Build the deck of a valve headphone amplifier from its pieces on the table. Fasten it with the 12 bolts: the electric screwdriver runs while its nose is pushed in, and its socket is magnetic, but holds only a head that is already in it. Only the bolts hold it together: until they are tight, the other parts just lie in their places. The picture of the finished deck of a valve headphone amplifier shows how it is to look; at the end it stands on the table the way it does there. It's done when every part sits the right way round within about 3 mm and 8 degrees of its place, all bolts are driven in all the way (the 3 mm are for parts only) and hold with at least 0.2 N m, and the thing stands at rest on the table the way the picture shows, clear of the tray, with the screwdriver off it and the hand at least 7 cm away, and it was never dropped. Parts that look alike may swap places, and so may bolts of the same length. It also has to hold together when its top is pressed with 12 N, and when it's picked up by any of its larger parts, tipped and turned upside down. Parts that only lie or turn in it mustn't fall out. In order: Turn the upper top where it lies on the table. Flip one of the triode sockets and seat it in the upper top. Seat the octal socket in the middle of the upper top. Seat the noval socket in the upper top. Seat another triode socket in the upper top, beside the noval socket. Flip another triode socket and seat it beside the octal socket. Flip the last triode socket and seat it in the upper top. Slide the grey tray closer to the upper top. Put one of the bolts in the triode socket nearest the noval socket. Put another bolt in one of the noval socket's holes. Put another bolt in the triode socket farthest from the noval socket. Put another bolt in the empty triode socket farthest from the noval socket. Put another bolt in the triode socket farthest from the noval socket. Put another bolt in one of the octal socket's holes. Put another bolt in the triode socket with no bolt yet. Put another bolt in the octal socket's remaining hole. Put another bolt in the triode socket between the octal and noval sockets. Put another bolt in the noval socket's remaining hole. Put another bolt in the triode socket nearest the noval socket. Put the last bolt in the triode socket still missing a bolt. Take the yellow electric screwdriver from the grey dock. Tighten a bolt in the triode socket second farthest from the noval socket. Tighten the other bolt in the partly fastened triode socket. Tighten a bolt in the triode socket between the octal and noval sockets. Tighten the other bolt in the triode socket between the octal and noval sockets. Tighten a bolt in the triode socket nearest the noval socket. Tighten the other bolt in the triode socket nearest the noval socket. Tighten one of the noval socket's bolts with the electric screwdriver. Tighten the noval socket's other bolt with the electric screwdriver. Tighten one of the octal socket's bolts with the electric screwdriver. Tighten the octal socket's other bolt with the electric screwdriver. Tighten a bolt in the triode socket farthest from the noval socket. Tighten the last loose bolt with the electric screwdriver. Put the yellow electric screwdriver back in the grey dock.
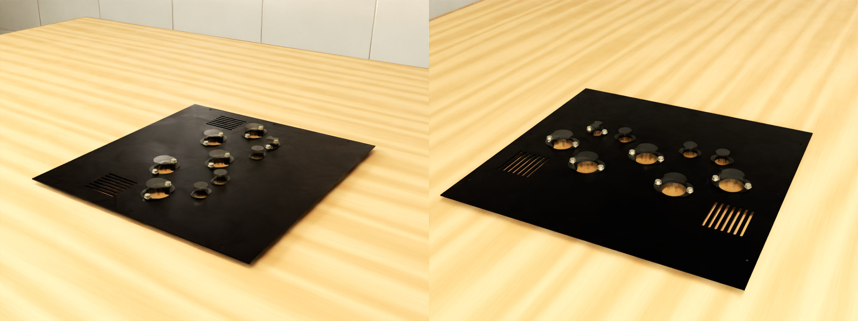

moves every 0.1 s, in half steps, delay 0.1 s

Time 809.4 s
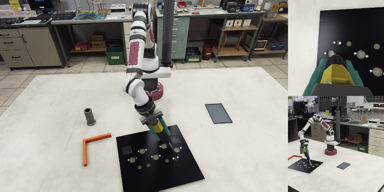C537 R513636364542590491411540480033

R494496497500500500500
R496490500500502504500
R502484500499500508500
R510478503497500510500
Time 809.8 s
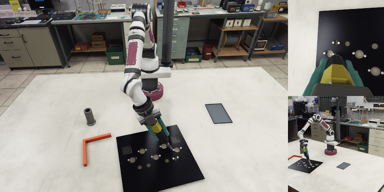C537 R512635363541591491410539480033

R520474504497500514500
R530472505496500516500
R549476509496498524500
R563482512493500529500
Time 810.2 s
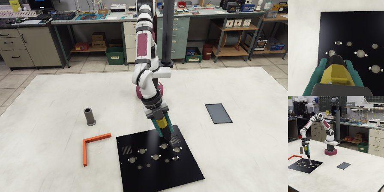C537 R517631364532594489406529479033

R569490509491500533500
R566492508491500529500
R554500507494500524500
R538504506496500516500
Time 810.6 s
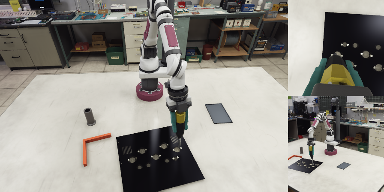C537 R530629366509598483403506478033

R520504502
R506498501
hold
hold
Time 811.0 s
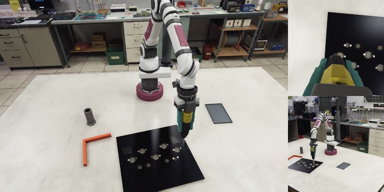C537 R534630367505598483402501478033

hold
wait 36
R500502504
R499508510
R499510512
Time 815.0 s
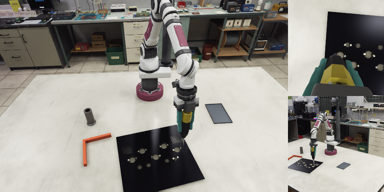C537 R534631367505598483402501478033

R499508506
hold
R498500500
hold
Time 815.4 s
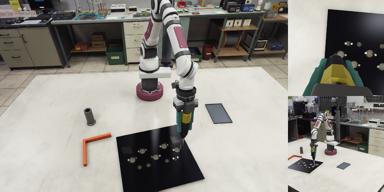C537 R534632368505598483402501478033

R498500500
hold
R500502500
hold
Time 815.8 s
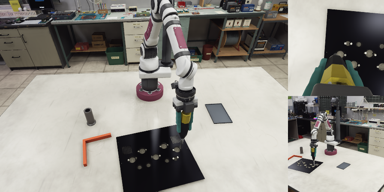C537 R533633368505598483402501478033

hold
R500502500
R500504500
R500506500
R500506502
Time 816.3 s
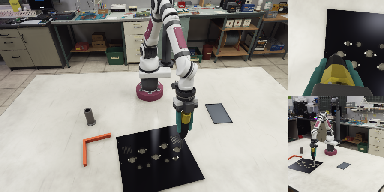C537 R533633368505598483402501478033

R500508502
R500510502
R500512500
hold
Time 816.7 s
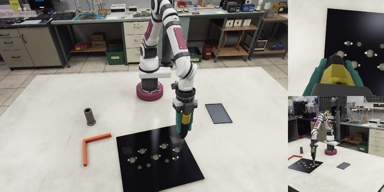C537 R533634369505598482402501478033

hold
R500506502500500502500
hold
R500504500
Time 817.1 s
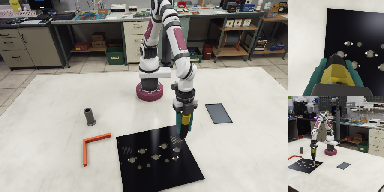C537 R533634369505598483402501478033

hold
hold
hold
R498506500
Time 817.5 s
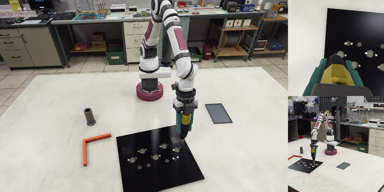C537 R533634369504598483402500478033

hold
hold
R500506500
hold
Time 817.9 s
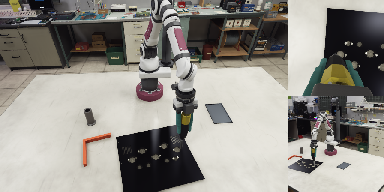C537 R533634369505598483402501478033

hold
hold
R498506500
hold
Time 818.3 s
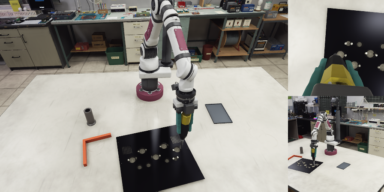C537 R534634369504598483402500478033

R498506500
hold
hold
R498506500
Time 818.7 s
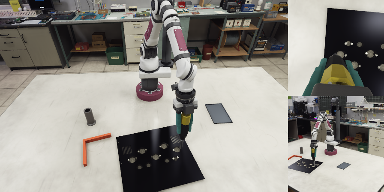C537 R533635368505598483402501478033

hold
hold
R500506500
hold
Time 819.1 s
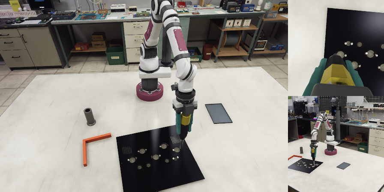C537 R533635368505598483402501478033

hold
R498506500
hold
hold
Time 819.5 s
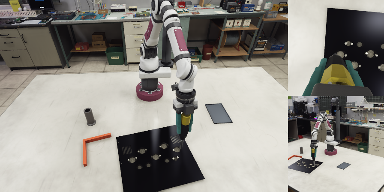C537 R533635368504598483402500478033

hold
hold
hold
hold
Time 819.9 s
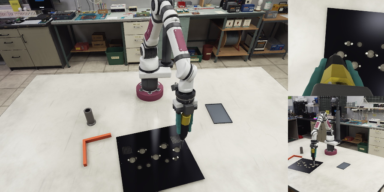C537 R533635368505598483402501478033

hold
hold
hold
hold
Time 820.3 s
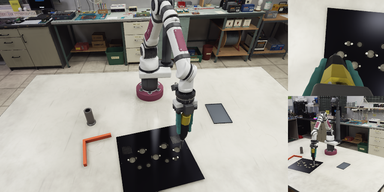C537 R533635368505598483402501478033

hold
hold
R498504500
R498498500
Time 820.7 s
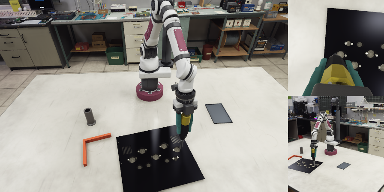C537 R533635368505598483402501478033

R498496500
R502498500500500504500
R506500503497500508500
R510500503497500512500
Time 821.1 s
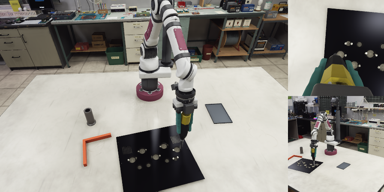C537 R534634368504598483402500478033

R512500503497500514500
R514502503496500516500
R516502504496500516500
R516502502496500516500
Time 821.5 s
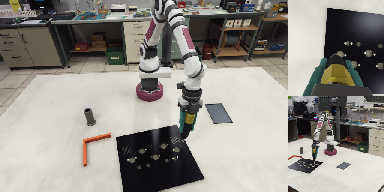C537 R536634369494598480403490478033

R516504504497500514500
R516504504497498514500
R516504504497498514500
R516504506497500514500
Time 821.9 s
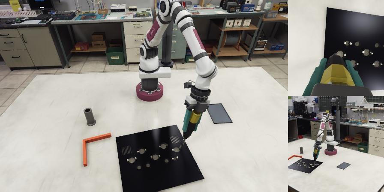C537 R539635370483596478405478479033

R516502506497500512500
R516504504499500512500
R516504504499500514500
R516506506497500514500
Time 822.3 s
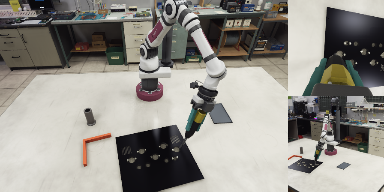C537 R542635371473593476408468480033

R516504504497500512500
R514502503
R510500503500500502500
R506496503
